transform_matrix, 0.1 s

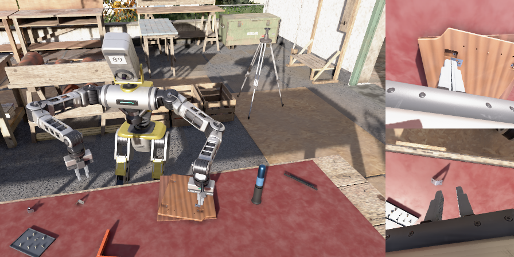R 457 -121 142, 0 0 -100, -63 78 0, 26. L 479 429 71, -2 0 -100, -8 -100 0, 0. Base. Camera 1341 496 1005, -84 -10 -53, -12 99 0
right matrix: -0.775 -0.631 0.001 0.457 -0.631 0.775 -0.003 -0.121 0.001 -0.003 -1.000 0.142; gripper: 0.026
left matrix: 0.997 -0.081 -0.019 0.479 -0.081 -0.997 -0.003 0.429 -0.019 0.005 -1.000 0.071; gripper: 0.000
base: 0.000 0.000 0.000

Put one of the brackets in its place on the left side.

left matrix: 0.997 -0.081 -0.010 0.479 -0.081 -0.997 0.005 0.430 -0.010 -0.004 -1.000 0.066
